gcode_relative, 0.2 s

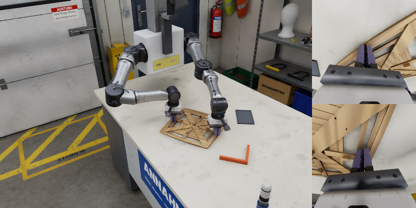R 429 -170 27, -1 0 -100, -63 -78 1, 5. L 671 -47 28, 0 0 -100, -42 -91 0, 5. Base. Camera 1524 -851 896, -77 40 -51, 49 87 -6

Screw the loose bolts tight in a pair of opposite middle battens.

T1 G91 G1 X0.0 Y0.0 Z0.0 A0.0 B0.0 C0.0 S6.0
T2 G91 G1 X0.0 Y0.0 Z0.0 A0.0 B0.0 C0.0 S6.1
